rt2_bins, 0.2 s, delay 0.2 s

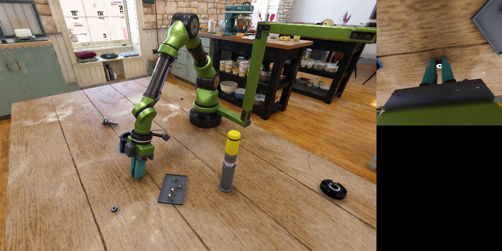R 452 147 16, 26 2 -96, -7 100 1, 16. Camera 601 621 494, -53 -67 -52, -79 61 1

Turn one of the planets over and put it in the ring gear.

0 128 128 133 128 130 126 228
